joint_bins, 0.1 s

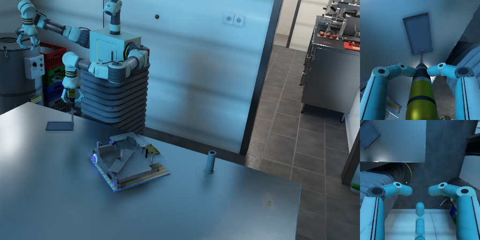R joints 121 70 -89 116 -124 146 -77, 356 -371 348, 0 0 -100, -34 -94 0, 36, tips 0 -26 133, 23 13 133, -22 13 133. L joints 91 22 -90 110 -125 110 -66, 437 44 166, 2 0 -100, -49 -87 -1, 28, tips 0 24 132, 17 -8 132, -21 -11 133. Torso joints 329. Base. Camera 1705 1381 1025, -79 -41 -46, -50 86 11

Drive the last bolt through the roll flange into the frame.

128 128 128 128 128 128 128 65 128 128 128 128 128 128 128 128 128 127 127 128 127 128 127 128 24 128 128 128 128 128 128 128 128 128 128 128 128 128
